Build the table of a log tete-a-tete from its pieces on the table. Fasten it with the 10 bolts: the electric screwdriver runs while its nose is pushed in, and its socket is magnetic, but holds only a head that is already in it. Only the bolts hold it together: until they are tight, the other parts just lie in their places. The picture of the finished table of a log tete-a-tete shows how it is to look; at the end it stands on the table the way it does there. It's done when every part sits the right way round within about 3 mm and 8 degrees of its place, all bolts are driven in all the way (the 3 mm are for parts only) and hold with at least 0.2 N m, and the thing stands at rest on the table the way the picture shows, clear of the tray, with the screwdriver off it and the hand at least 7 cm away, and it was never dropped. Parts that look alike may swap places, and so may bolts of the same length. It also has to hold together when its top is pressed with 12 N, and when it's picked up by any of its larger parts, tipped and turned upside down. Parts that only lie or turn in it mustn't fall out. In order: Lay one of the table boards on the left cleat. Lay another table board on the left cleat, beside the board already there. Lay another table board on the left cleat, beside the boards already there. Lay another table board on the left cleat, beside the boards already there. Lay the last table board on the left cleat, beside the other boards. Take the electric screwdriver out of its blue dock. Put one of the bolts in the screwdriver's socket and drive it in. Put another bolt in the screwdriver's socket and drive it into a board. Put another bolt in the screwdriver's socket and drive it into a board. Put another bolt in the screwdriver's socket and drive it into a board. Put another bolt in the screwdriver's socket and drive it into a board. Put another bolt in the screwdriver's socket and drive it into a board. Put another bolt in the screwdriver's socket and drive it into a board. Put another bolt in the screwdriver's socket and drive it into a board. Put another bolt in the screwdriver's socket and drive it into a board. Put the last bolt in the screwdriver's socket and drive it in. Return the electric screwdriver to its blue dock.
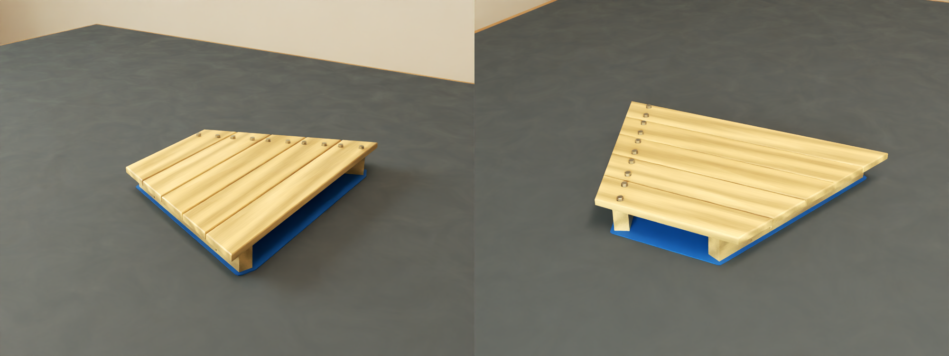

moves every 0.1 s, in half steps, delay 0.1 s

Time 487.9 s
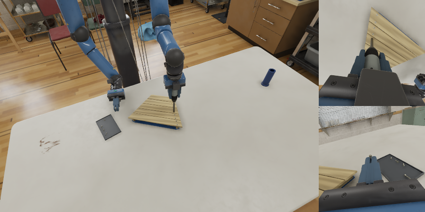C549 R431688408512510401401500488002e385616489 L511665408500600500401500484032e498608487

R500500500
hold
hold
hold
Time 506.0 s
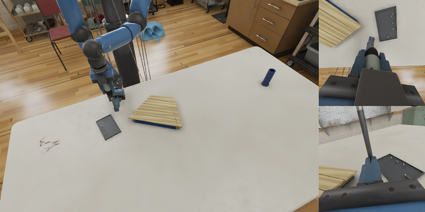C549 R431688408512510401401500488003e385616488 L431651407500600500401500484033e468599478

hold
hold
R498496504
R496496510
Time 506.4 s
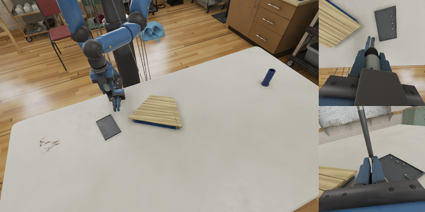C549 R431688408512510401401500488008e385616488 L431651407500600500401500484033e468599478

R495496522500500498500
R493494532500502496500
R493492532503504488500 L504498496
R493496526511506475500 L510492500
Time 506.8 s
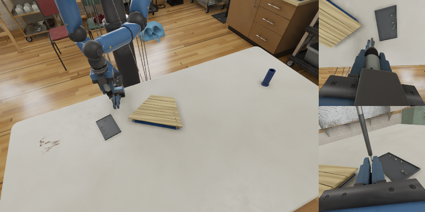C549 R430687413511511401401503489008e382615489 L431651408500600501401500484033e468599478

R493500514516510463500 L532492503
R490502504520512457500 L554496505
R492504498520514453500 L576500508
R492504494522518451500 L590504508
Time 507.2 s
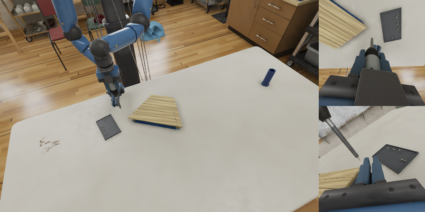C549 R428687415508521403405532499008e375614491 L440651408500600500401500484033e471602480

R492504494522520451500 L594506508
R494504496520520451500 L592506508
R494504496520522451500 L592508506
R490506496520526453500 L592510506
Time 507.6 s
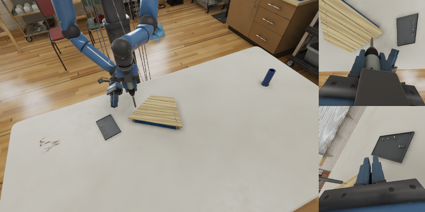C549 R427688414504535406426564520008e372613494 L461652410499600500401499484033e481606485

R492504496518526453500 L592508508
R492504496518528455500 L592504508
R490504496518530455500 L594506508
R490504496516532455500 L597506510
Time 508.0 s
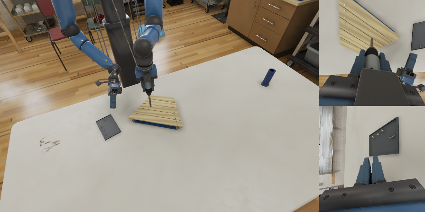C549 R425689413499548412459580544008e371613497 L482654412499600500401499484033e488609490

R490504496516534457500 L597506512
R492504496516534459500 L593506510
R492504498514536459500 L578508506
R492504496514538459500 L562510507
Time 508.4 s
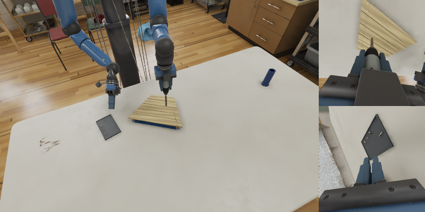C549 R423690412495559420501580559008e371612499 L503656414499600500401499484033e495610492

R492504496514540461500 L536512504
R490504496514540463500 L514514501
R490504496512542465500 L504512500
R492504498512544465500 L502506500
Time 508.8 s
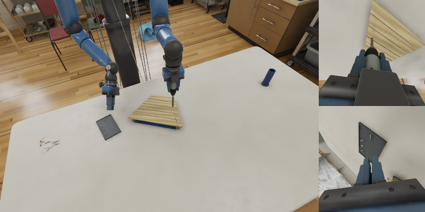C549 R421691411490570429542567561008e374613501 L510660414500600500401500484033e497610493

R492504498511544467500 L500502500
R492504496511546469500 L498500500
R492504496511548469500
R492502498511548471500
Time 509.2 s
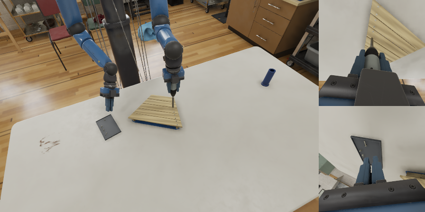C549 R419692410486579440576547544008e377614500 L510661414500600500401500484033e497610493

R492502498509548474500
R492504498509550476500
R490504500509552478500
R490502498509552480500
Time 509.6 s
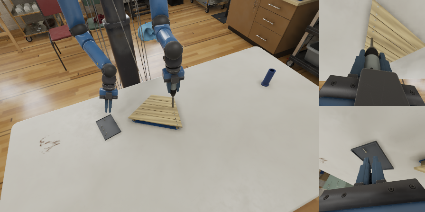C549 R417693410482586452595527513008e381614498 L510661414500600500401500484033e497610493

R492502498507552480500
R494502498507552482500
R492502500507554484500
R492502498505556486500
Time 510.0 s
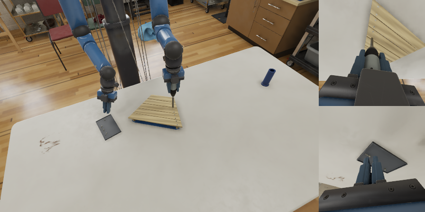C549 R415694410478592466596513474008e386615494 L510661414500600500401500484033e497610493

R490502498505554488500
R492500498506554490500
R492502500506556492500
R492502500506556494500
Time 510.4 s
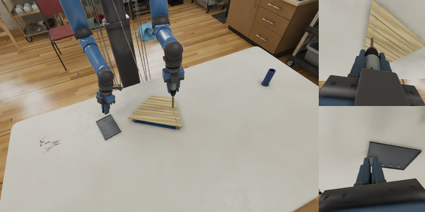C549 R413694409475595480577507436008e390616489 L510661414500600500401500484033e497610493

R492500498504556496500
R490500498504556498500
R490500498504556500500
R492500500504558502500
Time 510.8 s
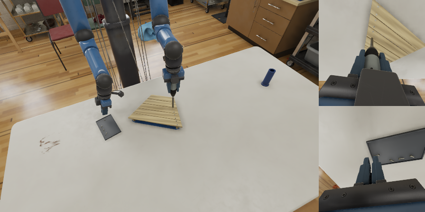C549 R411695409473596495543508410008e393616482 L510661414500600500401500484033e497610493

R492500500502558504500
R492500498502556506500
R492500498502556508500
R492498498502556510500
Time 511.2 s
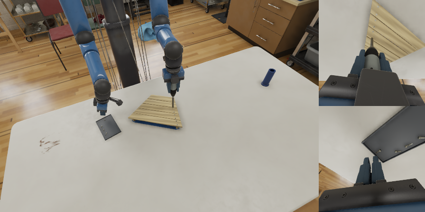C549 R409695409470595510499510401008e396615474 L510661414500600500401500484033e497610493

R492498500502556510500
R492498500503554512500
R492498498501554516500
R494498498501554518500
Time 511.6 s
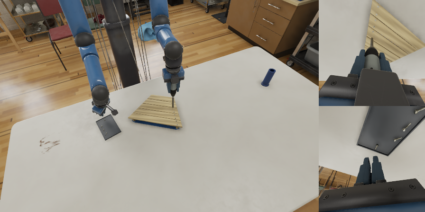C549 R408695409469592525457510410008e399614466 L510661414500600500401500484033e497610493

R494502500503550518500
R494504500501546516500
R496510500501536512500
R498514500500522510500
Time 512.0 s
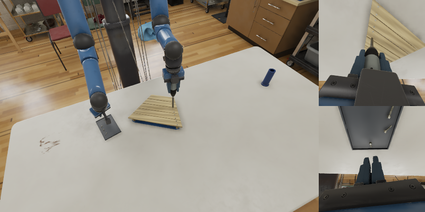C549 R407696409469588537426503433008e401611457 L510661414500600500401500484033e497610493

R498514498500512506500
R498510500
R500506500
hold
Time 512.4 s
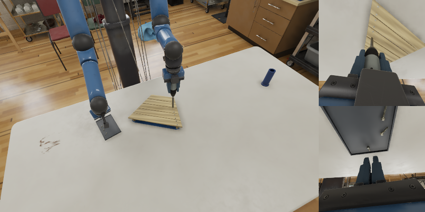C549 R406698409469586540421500439008e403609452 L510661414500600500401500484033e497610493

hold
hold
hold
hold
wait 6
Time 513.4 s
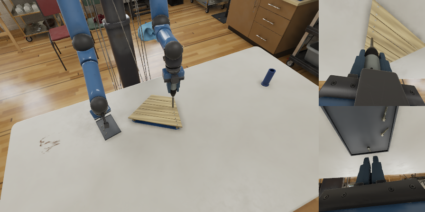C549 R406699409469586540421500439008e403609452 L510661414500600500401500484033e497610493

hold
hold
hold
hold
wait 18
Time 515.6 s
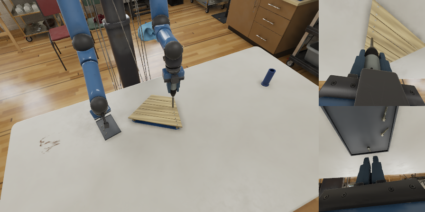C549 R406699409469586540421500439008e403609452 L510661414500600500401500484033e497610493

hold
R500504498500498500500 L502504500
R502510496500494500500 L504512500
R504514494500494500500
R504514496500496500500 L500500500
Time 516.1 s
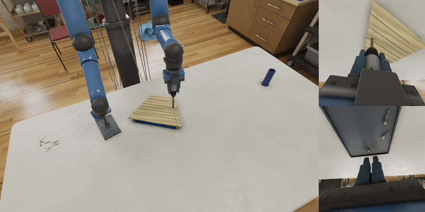C549 R407700408468586540423500437008e403609450 L510663414499600500401500484033e497610493

R502512498 L498498500
R500510500
R498508500
hold
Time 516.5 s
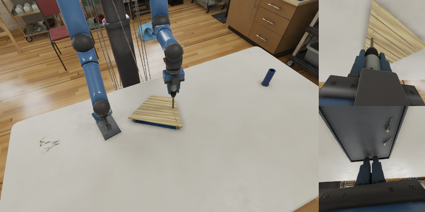C549 R407703408468586539423500436008e405607447 L510663414500600500401500484033e497610493

R500502500
R502502500498500500503
R502500500498500500503
R500498500500500498503
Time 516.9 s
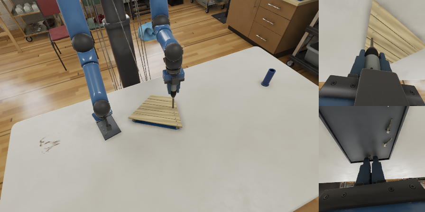C549 R407704407468586539423500436009e405607447 L510663414500600500401500484033e497610493

R500498502500500498496
R500500502500500500500
hold
hold
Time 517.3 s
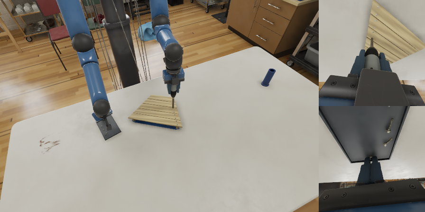C549 R407704408468586539423500436005e405607447 L510663414500600500401500484033e497610493

R502498498
R502498496
R504500494496500496500
R506502492490500490500
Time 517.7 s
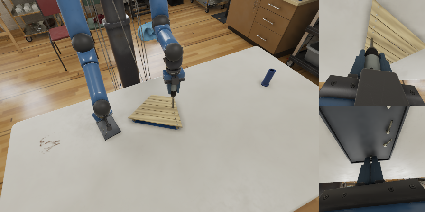C549 R407703407468587538423500436005e405607446 L510663414500600500401500484033e497610493

R506504494483500487500
R504504496477500481500
R504504496473500479500
R504504496475500479500
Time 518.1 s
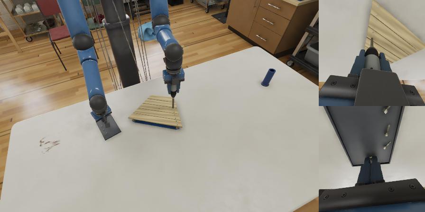C549 R409704405479595525423500436005e401611456 L510663414500600500401500484033e497610493

R506504494475498479500
R506504494475500479500
R502504496479500483500
R502504496483500487500
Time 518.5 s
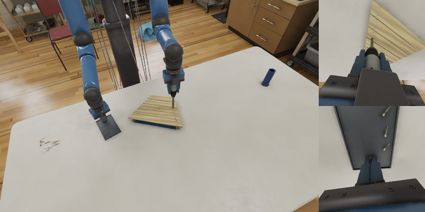C549 R410705404495600507424501436005e396615470 L510663414500600500401500484033e497610493

R500504498490500492500
hold
hold
R500502502500500500495
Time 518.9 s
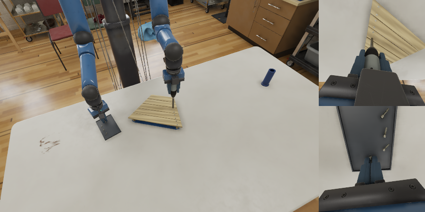C549 R410705404500600500424500435005e394616475 L510663414500600500401500484033e497610493

hold
hold
hold
hold
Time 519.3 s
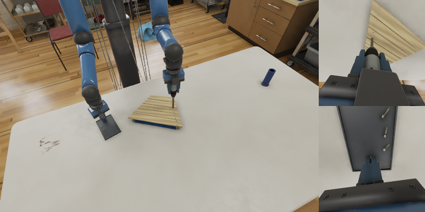C549 R410705404500600500424500435002e394616475 L510663414500600500401500484033e497610493

hold
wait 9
R498500500 L500500500
R498494500 L498502500
R500484502500498500500 L498502500
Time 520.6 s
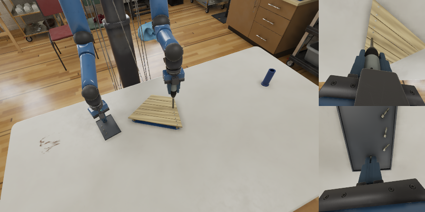C549 R410705404500600500424500435002e394616475 L510663414500600500401500484033e497610493

R502476502498494500500 L500504502
R504474502496486500500 L500506502
R506476500494474500500 L500508502
R506484500492462502500 L500510502
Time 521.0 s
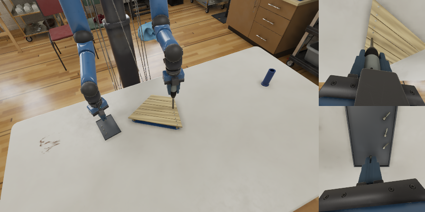C549 R410700404500600498429498429002e393616478 L510664414500600500401500484033e497610493

R506494500488452503500 L500512500
R506498498486448503500
R506498500486446505500
R508496500486446505500
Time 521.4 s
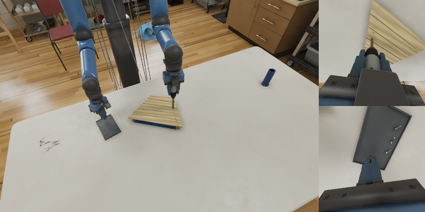C549 R411699404500599488460490409002e392616483 L510665414500600500401500484033e497610493

R508496500484446507500
R508496500484448509500 L500508502
R508498500484448509500
R508498500484446511500
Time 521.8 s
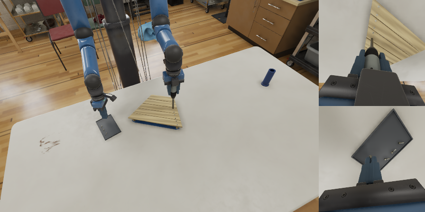C549 R413698404502597477501477403002e391616489 L510665414500600500401500484033e497610493

R508498500485448513500
R508498500485450515500
R506498502485448517500
R506496500485448517500 L500508502
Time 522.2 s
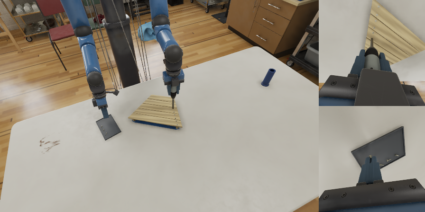C549 R415697404503594467542469415002e389616494 L510665414500600500401500484033e497610493

R506496500485450519500
R508496500483452521500 L500508500
R508496500483452521500
R508496500483452523500 L500508500
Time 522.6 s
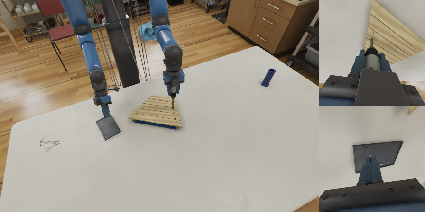C549 R416697404504590457575469442002e387615498 L510665414500600500401500484033e497610493

R508498500483452523500
R508498500485454525500
R508496500483454527500 L500508502
R508496500483454529500
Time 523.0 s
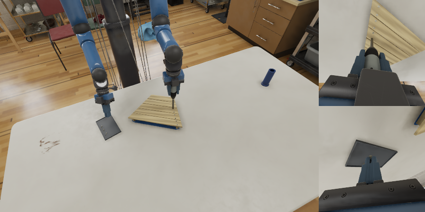C549 R418696404506585447595480478002e385614501 L510665414500600500401500484033e497610492

R508496502483456529500
R508496502483456529500
R506496500483458531500 L500508500
R506496500482458533500 L500510500
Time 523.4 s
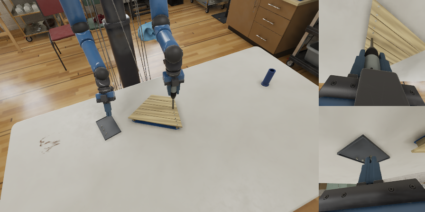C549 R420695404507578438599502514002e382614503 L510665414500600500401500484033e497610493

R508498500482460533500
R508498500482460535500
R508496500482460537500
R506494500482464537500
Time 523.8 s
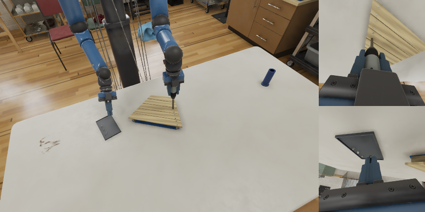C549 R421694404508571430585531542002e380613504 L510666414500600500401500484033e497610493

R506496500482464537500
R508496500482464539500
R508494502482466541500 L500510500
R506494502482468541500
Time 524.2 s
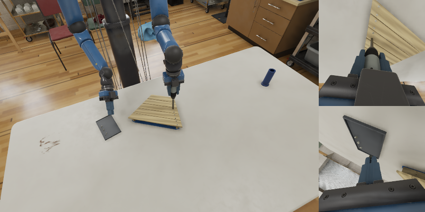C549 R423693404509562422557560555002e378613504 L510666414500600500401500484033e497610493

R506496500482468541500
R506498500482470543500
R508496502482472543500
R508494502482472543500
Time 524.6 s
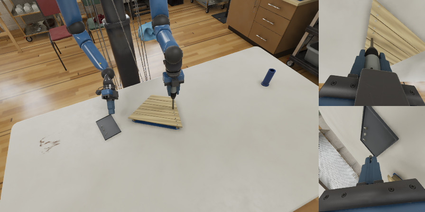C549 R424692405509554416520581555002e376613503 L510666414500600501401500484033e497610492

R508494502480472545500
R508494502480474545500 L500508502
R508494502480476545500
R508496502482478547500
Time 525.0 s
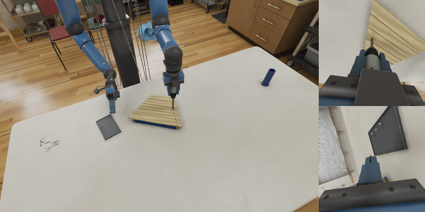C549 R426691406511544411480589541002e376613501 L510666414500600500401500484033e497610493

R506496502482478549500
R506496500480480549500
R506494500480482549500
R508494502480482549500
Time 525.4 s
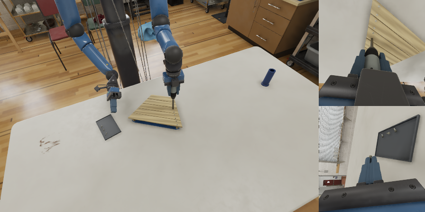C549 R428690406511534407442578522002e376614497 L510666414500600500401500484033e497610493

R506496504480484549500
R506496504480486549500
R508496502482486551500
R508496502482488551500
